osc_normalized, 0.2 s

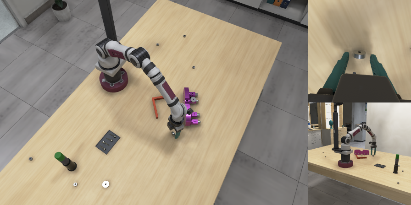R 483 -129 37, -1 -2 -100, -86 50 0, 46. Camera 629 -577 1158, -25 43 -87, 86 51 0

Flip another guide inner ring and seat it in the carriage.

[-0.006, -0.017, 0.002, 0.273, -0.159, 0.001, -0.15]
